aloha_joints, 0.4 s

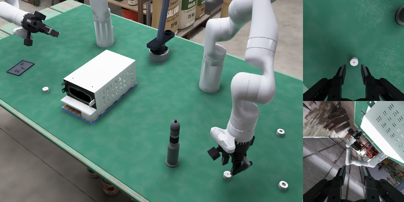R joints -61 68 -57 107 -37 64 -3, 451 -224 266, 0 100 0, -71 0 -71, 38. L joints -48 43 -21 94 20 47 45, 467 612 71, 0 0 -100, -44 -90 0, 38. Camera 1078 749 826, -61 -45 -65, -60 80 1
[-0.835, 0.754, -0.368, 1.640, 0.351, 0.815, 0.777, 0.44, -1.071, 1.188, -0.989, 1.860, -0.639, 1.114, -0.060, 0.44]

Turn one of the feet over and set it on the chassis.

[-0.829, 0.780, -0.353, 1.663, 0.365, 0.765, 0.767, 0.43, -1.071, 1.188, -0.989, 1.860, -0.639, 1.114, -0.060, 0.44]
